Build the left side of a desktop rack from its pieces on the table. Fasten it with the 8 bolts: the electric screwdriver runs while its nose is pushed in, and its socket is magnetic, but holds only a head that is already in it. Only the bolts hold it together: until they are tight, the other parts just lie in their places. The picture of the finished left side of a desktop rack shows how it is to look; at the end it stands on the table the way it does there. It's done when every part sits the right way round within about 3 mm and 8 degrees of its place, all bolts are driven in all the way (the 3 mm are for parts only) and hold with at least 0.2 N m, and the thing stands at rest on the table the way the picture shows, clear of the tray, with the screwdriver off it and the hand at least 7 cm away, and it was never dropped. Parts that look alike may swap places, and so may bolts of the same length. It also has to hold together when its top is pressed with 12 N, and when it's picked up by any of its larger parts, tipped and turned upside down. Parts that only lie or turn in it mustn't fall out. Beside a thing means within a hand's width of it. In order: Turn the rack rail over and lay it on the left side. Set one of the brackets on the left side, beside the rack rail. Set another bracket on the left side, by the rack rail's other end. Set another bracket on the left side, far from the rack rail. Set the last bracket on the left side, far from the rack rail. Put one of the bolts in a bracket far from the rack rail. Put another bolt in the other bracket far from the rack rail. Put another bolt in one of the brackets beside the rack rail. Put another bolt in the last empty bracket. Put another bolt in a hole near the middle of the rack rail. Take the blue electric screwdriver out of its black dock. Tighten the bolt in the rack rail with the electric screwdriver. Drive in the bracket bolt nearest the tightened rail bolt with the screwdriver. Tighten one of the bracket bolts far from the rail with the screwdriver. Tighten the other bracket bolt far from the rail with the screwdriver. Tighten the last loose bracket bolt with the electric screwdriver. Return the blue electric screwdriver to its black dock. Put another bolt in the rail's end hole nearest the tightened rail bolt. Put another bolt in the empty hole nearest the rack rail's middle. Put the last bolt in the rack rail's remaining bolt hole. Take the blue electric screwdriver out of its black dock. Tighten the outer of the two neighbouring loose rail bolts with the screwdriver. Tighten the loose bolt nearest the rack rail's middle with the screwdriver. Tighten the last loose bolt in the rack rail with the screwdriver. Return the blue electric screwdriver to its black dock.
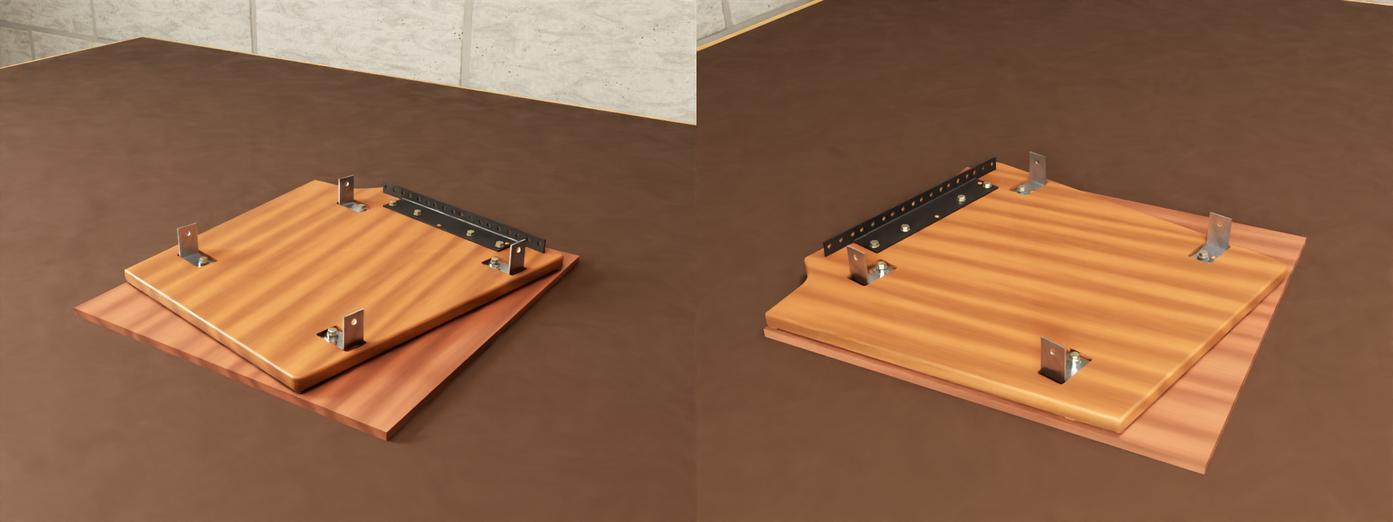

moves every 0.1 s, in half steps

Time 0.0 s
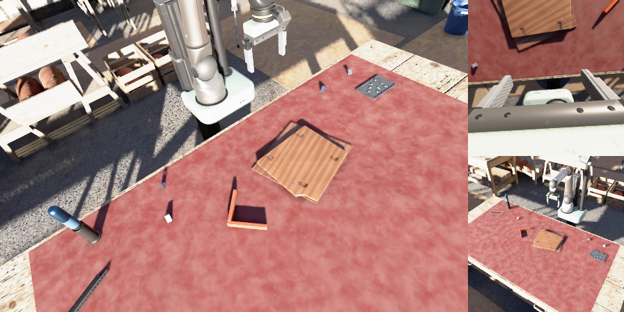C551 R511612423501600497418499443110e452560494

hold
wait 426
B500495500
B500486500
B500474500
B500463500
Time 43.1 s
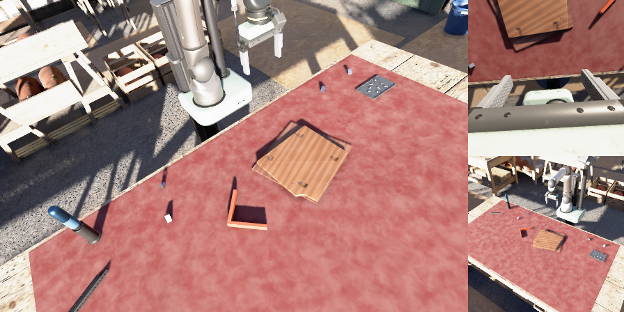C551 R506612420501600497418499443110e448560491

B500454501
B500446501
B500440500
B500437500
B500436501
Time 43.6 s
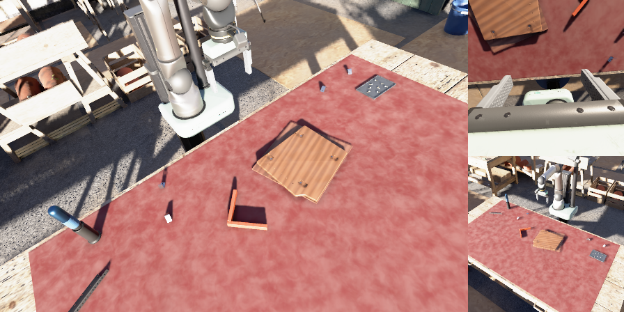C551 R481612402501600497418499443110e423560474

B500437501
B500440500
B499445500
B499452501
B500461501
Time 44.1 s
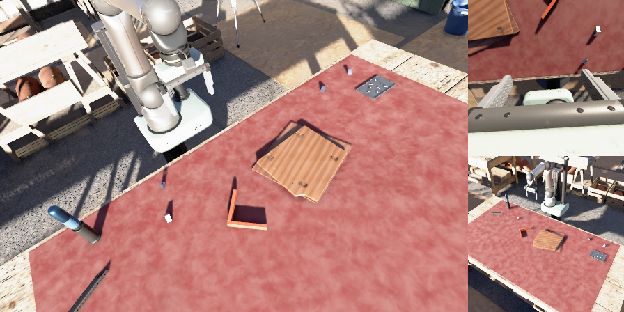C551 R455612385501600497418499443110e396560456

B500472500
B500483500
hold
hold
hold
